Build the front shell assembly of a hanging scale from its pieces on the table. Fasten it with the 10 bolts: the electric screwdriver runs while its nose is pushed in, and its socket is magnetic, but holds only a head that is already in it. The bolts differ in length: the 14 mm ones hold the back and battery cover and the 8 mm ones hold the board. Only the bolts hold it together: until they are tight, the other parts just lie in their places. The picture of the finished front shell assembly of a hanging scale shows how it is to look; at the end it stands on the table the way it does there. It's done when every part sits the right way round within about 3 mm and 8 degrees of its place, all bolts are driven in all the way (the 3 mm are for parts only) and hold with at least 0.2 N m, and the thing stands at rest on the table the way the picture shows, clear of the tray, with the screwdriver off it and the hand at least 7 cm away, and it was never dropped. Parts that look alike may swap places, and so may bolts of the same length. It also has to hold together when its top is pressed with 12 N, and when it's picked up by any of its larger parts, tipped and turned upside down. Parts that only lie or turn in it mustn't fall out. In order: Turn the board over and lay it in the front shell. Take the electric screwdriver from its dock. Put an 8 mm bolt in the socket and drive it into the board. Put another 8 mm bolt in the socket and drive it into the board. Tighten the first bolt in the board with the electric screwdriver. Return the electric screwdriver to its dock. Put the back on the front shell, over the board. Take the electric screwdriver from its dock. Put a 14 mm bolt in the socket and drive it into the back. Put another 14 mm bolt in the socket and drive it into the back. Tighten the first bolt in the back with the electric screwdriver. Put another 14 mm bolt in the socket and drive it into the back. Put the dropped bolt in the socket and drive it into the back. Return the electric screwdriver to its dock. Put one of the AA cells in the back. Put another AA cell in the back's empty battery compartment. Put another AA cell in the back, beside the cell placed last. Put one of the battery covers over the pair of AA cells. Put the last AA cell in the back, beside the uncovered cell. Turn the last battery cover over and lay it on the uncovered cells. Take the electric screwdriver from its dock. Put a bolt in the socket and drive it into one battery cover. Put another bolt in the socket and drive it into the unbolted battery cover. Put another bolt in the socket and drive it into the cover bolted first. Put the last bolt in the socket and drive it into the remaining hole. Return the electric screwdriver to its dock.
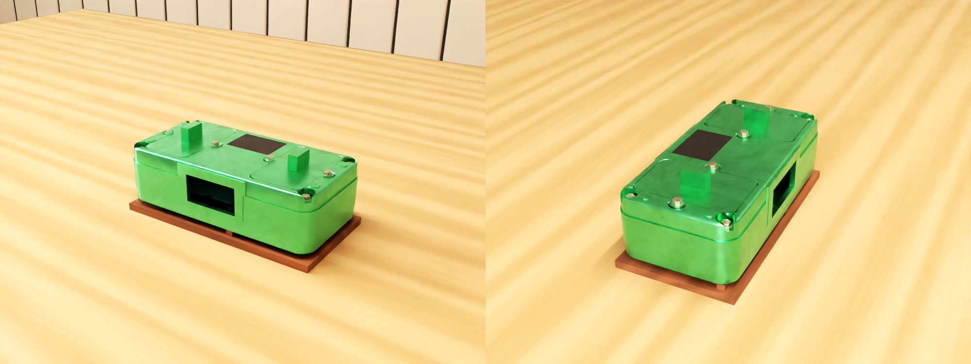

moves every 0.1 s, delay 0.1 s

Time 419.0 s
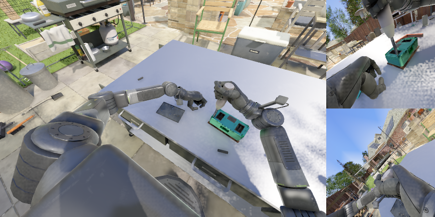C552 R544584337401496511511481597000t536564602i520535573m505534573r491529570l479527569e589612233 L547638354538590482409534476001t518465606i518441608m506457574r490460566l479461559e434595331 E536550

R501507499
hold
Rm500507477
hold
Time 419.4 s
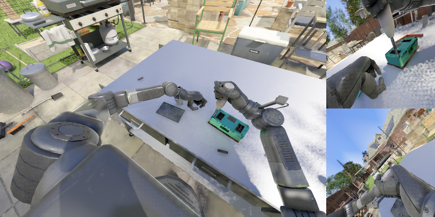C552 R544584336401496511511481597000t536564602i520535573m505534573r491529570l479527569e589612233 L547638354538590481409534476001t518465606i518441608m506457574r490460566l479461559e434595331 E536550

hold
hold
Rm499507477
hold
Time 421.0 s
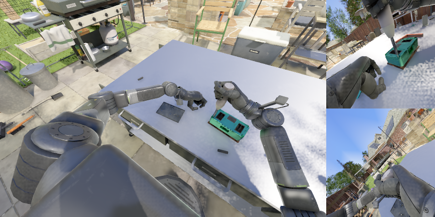C552 R544584336401496511511481597000t536564602i520535573m505533573r491529570l479527569e589612233 L547638354538590482409534476001t518465606i518441608m506457574r490460566l479461559e434595331 E536550

R501507499
hold
R501508499i501509478
R501509499
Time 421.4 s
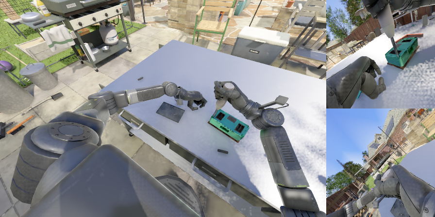C552 R544584336401496511511481597000t536564602i520535573m505533573r491529570l479527569e589612233 L547638354538590482409534476001t518465606i518441608m506457574r490460566l479461559e434595331 E536550

R500509499
R500510499
Rm499508478
R500511499
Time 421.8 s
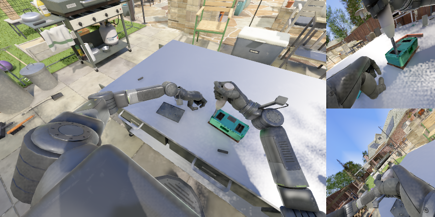C552 R544584336401496511511480597000t536564602i520535573m505533573r491528570l479527569e589612233 L547638354538590482409534476001t518465606i518441608m506457574r490460566l479461559e434595331 E536550

hold
R500511499t498510494
R501511498
hold
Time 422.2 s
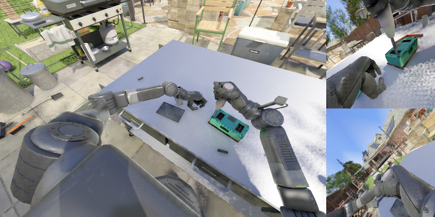C552 R544584336401497510511480597000t537564602i520535573m505533573r491528570l479527569e589612233 L547638354538590482409534476001t518465606i518441608m506457574r490460566l479461559e434595331 E536550

Ri500509478
hold
hold
hold
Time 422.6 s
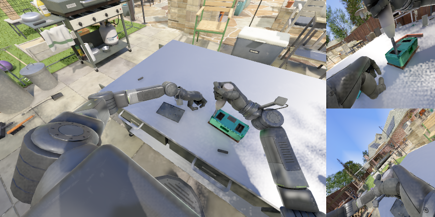C552 R544584336401497510511479597000t537564603i520535573m505533573r491528570l479527569e589612233 L547638354538590482409534476001t518465606i518441608m506457574r490460566l479461559e434595331 E536550

hold
hold
hold
Rt497510494
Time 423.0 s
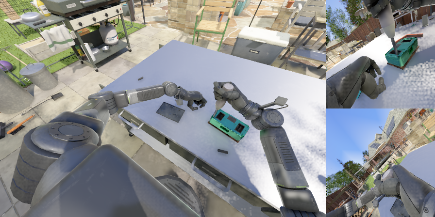C552 R544584336401497510511479597000t537564603i520535573m505533573r491528570l479527569e589612233 L547638354538590482409534476001t518465606i518441608m506457574r490460566l479461559e434595331 E536550

hold
Rr498511477
hold
hold
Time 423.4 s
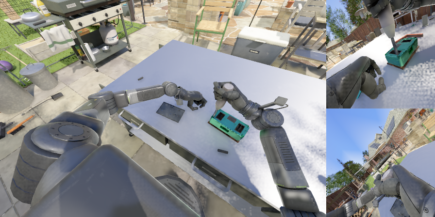C552 R544584336401497510511479597000t537564603i520535573m505533573r491528570l479527569e589612233 L547638354538590482409534476001t518465606i518441608m506457574r490460566l479461559e434595331 E536550

hold
hold
Rm500508478
hold
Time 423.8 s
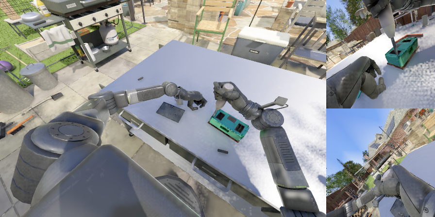C552 R544584336401497510511479597000t537564603i520535573m505533573r491528570l479527569e589612233 L547638354538590482409534476001t518465606i518441608m506457574r490460566l479461559e434595331 E536550

hold
hold
hold
Rm499508478
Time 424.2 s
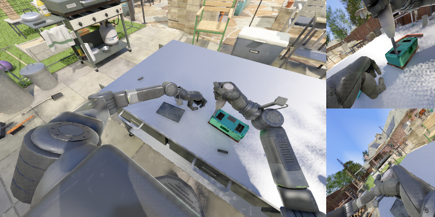C552 R544584336401497510511479597000t537564603i520535573m506533573r491528570l479527569e589612233 L547638354538590482409534476001t518465606i518441608m506457574r490460566l479461559e434595331 E536550

hold
Rr498511478
R502512500
hold
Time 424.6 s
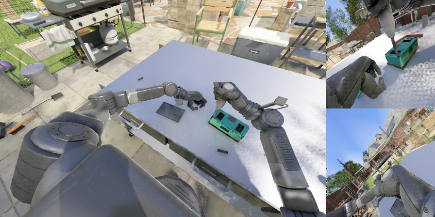C552 R544584336401497510511479597000t537564603i520535573m506533573r491528570l479527569e589612233 L547638354538590482409534476001t518465606i518441608m506457574r490460566l479461559e434595331 E536550

R501513500
hold
R501514500
hold
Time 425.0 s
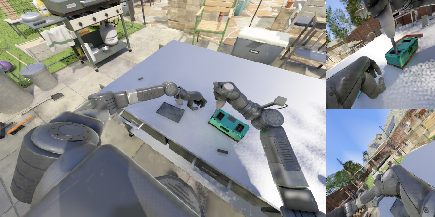C552 R544585336401498510511479597000t537564603i520535573m506533573r491528570l479527569e589612233 L547637354538590482409534476001t518465606i518441608m506457574r490460566l479461559e435595331 E536550

Rm498508478
R502514499
R501514499l498513478
R501514499
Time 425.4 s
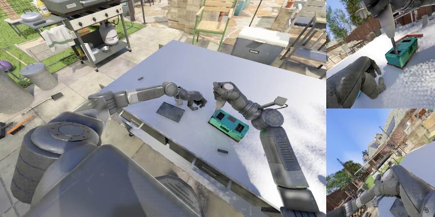C552 R544585336401498510511479597000t537564603i520535573m505533573r491528570l479527569e589612233 L547637354538590482409534476001t518465606i518441608m506457574r490460566l479461559e435595331 E536550

hold
Rm499508478
hold
hold
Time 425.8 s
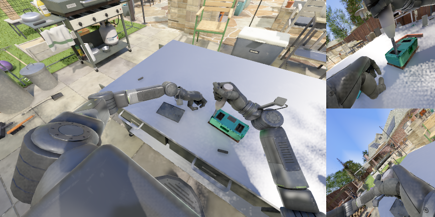C552 R543585336401498510510479597000t537564603i520535573m505533573r491528570l479527569e589613233 L547637354538590482409534476001t518465606i518441608m506457574r490460566l479461559e435595331 E536550

hold
hold
hold
hold
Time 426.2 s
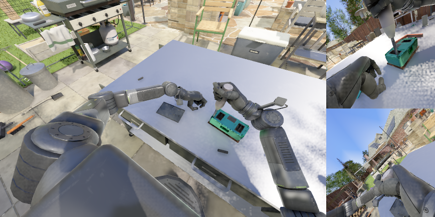C552 R543585336401498510510479597000t537564603i520535573m505533573r491528570l479527569e589613233 L547637354538590482409534476001t518465606i518441608m506457574r490460566l479461559e435595331 E536550

hold
hold
hold
hold
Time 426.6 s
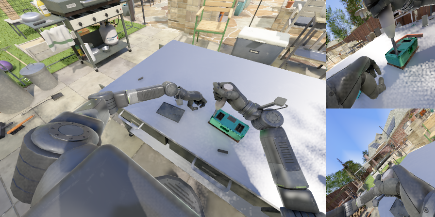C552 R543585336401498510510479597000t537564603i520535573m505533573r491528570l479527569e589613233 L547637354538590482409534476001t518465606i518441608m506457574r490460566l479461559e435595331 E536550

hold
Rl499513477
hold
hold
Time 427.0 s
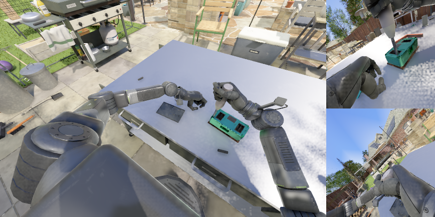C552 R543585336401498510510479597000t537564603i520535573m505533573r491528570l479527569e589613233 L547637354538590482409534476001t518465606i518441608m506457574r490460566l479461559e435595331 E536550

hold
hold
hold
hold
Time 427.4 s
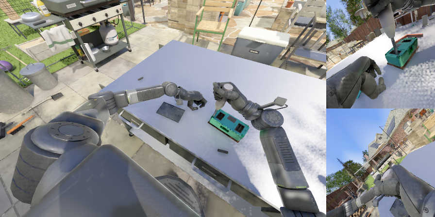C552 R543585336401498510510479597000t537564603i520535573m505533573r491528570l479527569e589613233 L547637354538590482409534476001t518465606i518441608m506457574r490460566l479461559e435595331 E536550

hold
hold
R502515500r498511479
hold
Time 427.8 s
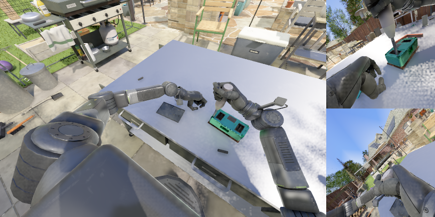C552 R543585336401498510510479597000t537564603i520535573m505533573r491528570l479527569e589613233 L547637354538590482409534476001t518465606i518441608m506457574r490460566l479461559e435595331 E536550

R502516500
R502516501m500508479
R502517501
hold
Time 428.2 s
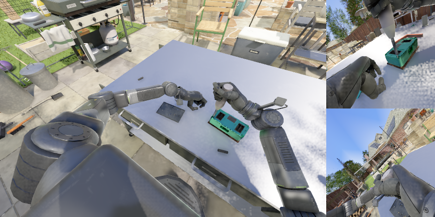C552 R543585336401498510510479597000t537564603i520535573m506533573r491528570l479527569e589613233 L547637354538590482409534476001t518465606i518441608m506457574r490460566l479461559e435595332 E536550

R503518501
Rm499508479
R502519501
R502519500
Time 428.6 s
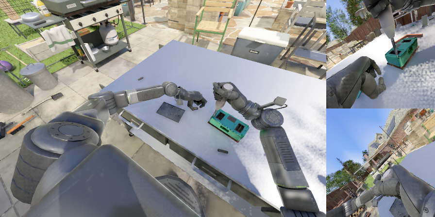C552 R543585336401499510510479597000t537564603i520535573m506533573r491528570l479527569e589612233 L547637354538590482409534476001t518465606i518441608m506457574r490460566l479461559e435595332 E536550

Rl498513478
hold
Rr499511479
hold
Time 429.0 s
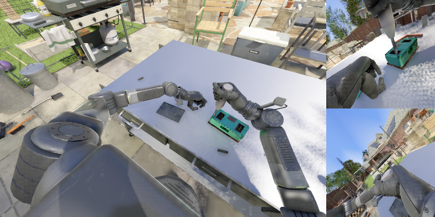C552 R543585336401499510510478597000t537564603i520535573m506533573r491528570l479527569e589612233 L547637354538590482409534476001t518465606i518441608m506457574r490460566l479461559e435595332 E536550

R502518501
hold
hold
Rr498511479
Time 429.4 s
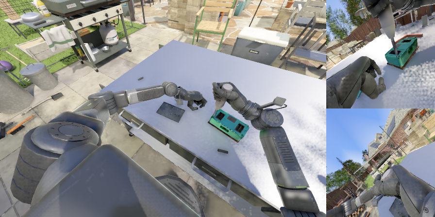C552 R543585336401499510510478597000t537564603i520535573m506533573r492528570l479527569e589612233 L547637354538590482409534476001t518465606i518441608m506457574r490460566l479461559e435595332 E536550

Rm498508479
hold
hold
hold
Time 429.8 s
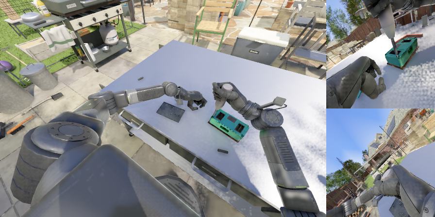C552 R543585336401499510510478597000t537564603i520535573m505533573r491528570l479527569e589612233 L547637354538590482409534476001t518465606i518441608m506457574r490460566l479461559e435595332 E536550

hold
Rm499508479
hold
hold
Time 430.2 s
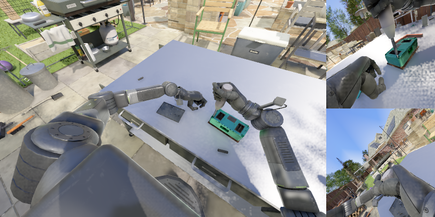C552 R543585336401499510510478597000t537564603i520535573m505533573r491528570l479527569e589612233 L547637354538590482409534476001t518465606i518441608m506457574r490460566l479461559e435595332 E536550

hold
hold
hold
Rl499513477
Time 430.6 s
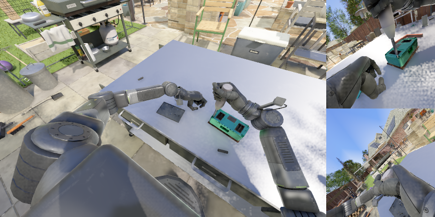C552 R543585336401499510510478597000t537564603i520535573m505533573r491528570l479527569e589612233 L547637354538590482409534476001t518465606i518441608m506457574r490460566l479461559e435595332 E536550

hold
hold
R502500501500500499500
hold
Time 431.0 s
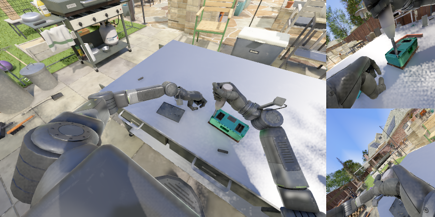C552 R543585336401500510510478597000t537564603i520535573m505533573r491528570l480527569e589612233 L547637354538590482409534476001t518465606i518441608m506457574r490460566l479461559e435595332 E536550

hold
Rt497510494l498513477
Ri501509478
hold
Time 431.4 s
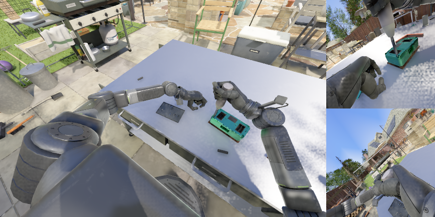C552 R543584335401501510510478597000t536564603i519535573m505533573r491528570l479527569e589612233 L547637354538590481409534476001t518465606i518441608m506457574r490460566l479461559e434595331 E536550

hold
hold
hold
R501500499
